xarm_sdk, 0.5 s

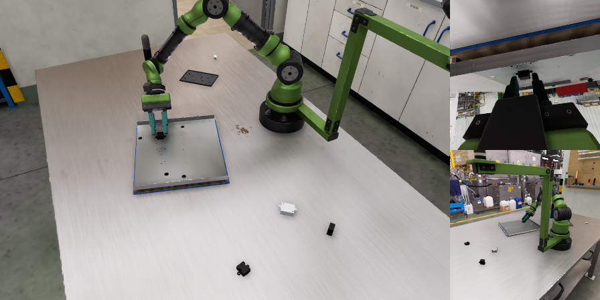R 443 -86 39, 20 68 -71, -96 29 0, 30. Camera 634 802 752, -33 -66 -67, -90 44 0
arm.set_servo_cartesian([443.2, -85.9, 39.3, 179.8, 45.0, -107.1])
arm.set_gripper_position(275)

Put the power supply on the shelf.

arm.set_servo_cartesian([429.3, -53.2, 70.6, 179.4, 32.6, -108.9])
